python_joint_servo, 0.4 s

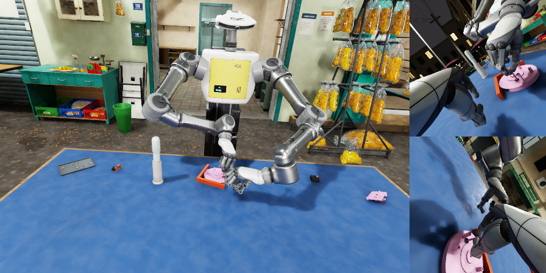R joints 65 31 -105 122 7 -95 94, 521 -23 44, 27 -27 -92, 92 35 17, 0, tips 18 41 122, 19 61 124, 7 47 75, -11 45 67. L joints 57 32 -59 68 132 -59 -84, 640 1 48, -9 -49 -87, 16 85 -50, 7, tips 17 -34 122, 18 -68 124, 7 -47 80, -11 -44 71. Torso joints 709. Base. Camera 1386 -119 628, -90 0 -43, -2 100 5
right.servo_j([1.136, 0.535, -1.832, 2.123, 0.114, -1.661, 1.635])
right.gripper.move(0.000)
right.move_thumb(0.018, 0.041, 0.122)
right.move_index(0.019, 0.061, 0.124)
right.move_middle(0.007, 0.047, 0.075)
right.move_ring(-0.011, 0.045, 0.067)
left.servo_j([0.992, 0.560, -1.027, 1.180, 2.304, -1.021, -1.459])
left.gripper.move(0.007)
left.move_thumb(0.017, -0.034, 0.122)
left.move_index(0.018, -0.068, 0.124)
left.move_middle(0.007, -0.047, 0.080)
left.move_ring(-0.011, -0.044, 0.071)
torso.move(0.709)
base.move(0.000, 0.000, 0.000)

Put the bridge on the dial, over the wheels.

right.gripper.move(0.005)
right.move_thumb(0.017, 0.035, 0.122)
right.move_index(0.018, 0.067, 0.124)
right.move_middle(0.007, 0.046, 0.078)
right.move_ring(-0.011, 0.043, 0.071)
left.move_index(0.018, -0.067, 0.124)
